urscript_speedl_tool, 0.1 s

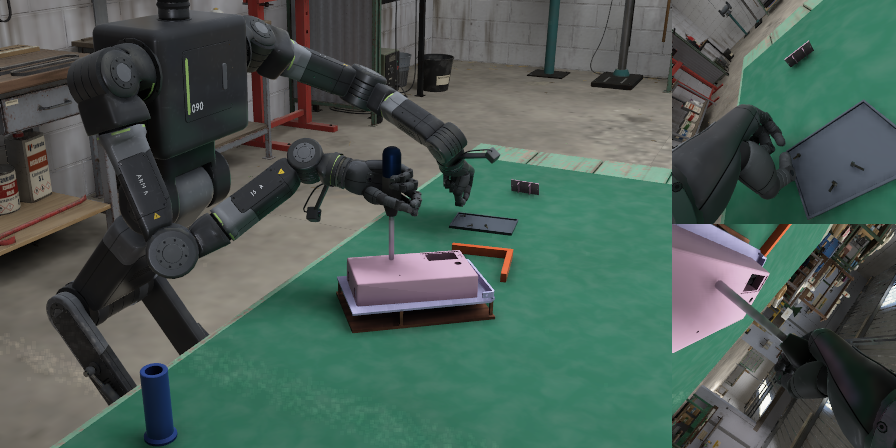R 125 509 1365, 50 12 -85, 84 15 52, 0, tips 16 48 122, 23 58 124, 6 52 124, -10 38 75, -23 36 73. L 301 684 1854, 4 100 8, -38 9 -92, 2, tips 18 -35 106, 18 -60 108, 7 -43 74, -10 -40 66, -21 -39 59. Base. Camera 719, 0 37 93, 100 1 0

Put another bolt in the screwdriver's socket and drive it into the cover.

speedl(in_tool([0.000, 0.000, 0.000, 0.00, 0.00, 0.00]), a=5) # right
rq_move(254) # right
set_thumb([0.000, 0.000, 0.000]) # right
set_index([0.000, 0.000, 0.000]) # right
set_middle([0.000, 0.000, 0.000]) # right
set_ring([0.000, 0.000, 0.000]) # right
set_little([0.000, 0.000, 0.000]) # right
speedl(in_tool([0.000, 0.000, 0.000, 0.00, 0.00, 0.00]), a=5) # left
rq_move(249) # left
set_thumb([0.000, 0.000, 0.000]) # left
set_index([0.000, 0.000, 0.000]) # left
set_middle([0.000, 0.000, 0.000]) # left
set_ring([0.000, 0.000, 0.000]) # left
set_little([0.000, 0.000, 0.000]) # left
set_base([0.000, 0.000, 0.00])
